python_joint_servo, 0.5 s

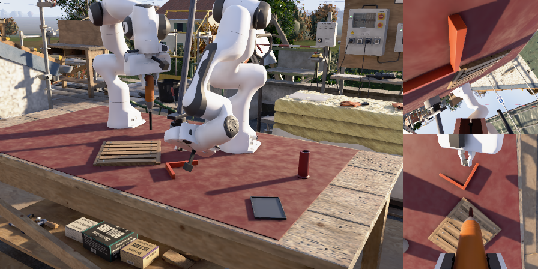R joints 29 22 30 92 -10 65 -19, 449 190 1100, 1 7 -100, 98 -17 0, 34. L joints -39 22 21 137 48 69 -7, 462 340 869, -16 -87 -47, 78 -40 47, 2. Camera 1625 1195 1341, -80 -52 -28, -55 84 1
right.servo_j([0.512, 0.384, 0.516, 1.600, -0.173, 1.137, -0.338])
right.gripper.move(0.034)
left.servo_j([-0.678, 0.386, 0.367, 2.386, 0.835, 1.206, -0.129])
left.gripper.move(0.002)

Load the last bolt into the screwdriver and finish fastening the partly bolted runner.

right.servo_j([0.512, 0.383, 0.516, 1.598, -0.172, 1.139, -0.339])
right.gripper.move(0.025)
left.servo_j([-0.601, 0.468, 0.437, 2.407, 1.067, 1.319, 0.259])
left.gripper.move(0.000)
